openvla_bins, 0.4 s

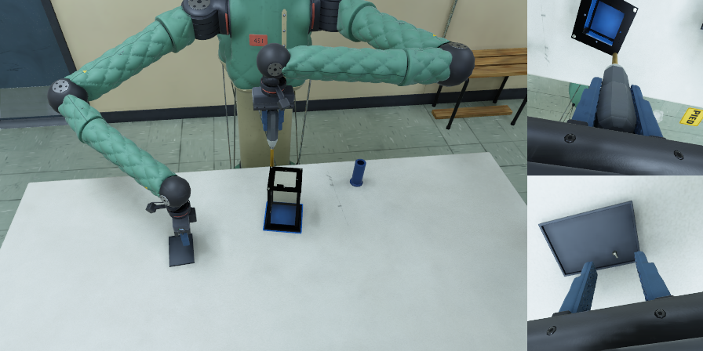R -250 191 1307, 1 70 72, -18 -71 69, 46. L 26 -145 1189, 0 70 71, -100 6 -6, 32. Base. Camera 1114, -1 -70 -72

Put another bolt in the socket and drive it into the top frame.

128 128 128 128 128 128 107 127 127 129 128 128 128 41 128 128 128
